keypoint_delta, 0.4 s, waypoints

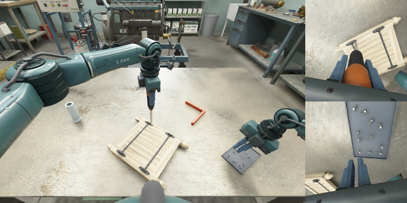R 348 515 305, -36 93 7, 61 29 -73, 8. L -8 378 449, 1 100 0, 26 0 -96, 37. Base. Head 0 41. Camera 587, 0 66 75, 100 0 0

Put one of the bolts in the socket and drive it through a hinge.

R513504519586524501553509477 L499503501497501510503501491
